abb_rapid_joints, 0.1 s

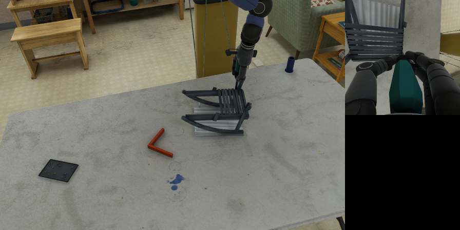R joints 101 27 -123 86 -74 23 -20, 782 -218 230, -26 -4 -96, -93 26 25, 18, tips 0 -24 176, 15 16 177, -15 18 177. Torso joints 842. Base. Camera 1867 -726 1038, -74 12 -66, 22 97 -7
MoveAbsJ [100.7,26.9,-122.9,85.5,-73.7,23.4,-20.0], vmax, fine, tool0;
g_MoveTo 17.9;
Set_thumb [0.0,-23.8,176.2];
Set_index [15.2,15.5,177.0];
Set_middle [-15.2,17.7,177.2];
Set_torso [841.7];
Set_base [0.0,0.0,0.0];

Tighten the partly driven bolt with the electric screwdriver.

MoveAbsJ [100.2,21.1,-129.0,73.8,-75.8,37.3,-29.4], vmax, fine, tool0;
g_MoveTo 2.8;
Set_thumb [0.0,-2.7,167.4];
Set_index [15.2,-1.3,169.3];
Set_middle [-15.2,1.4,171.3];
Set_torso [840.0];
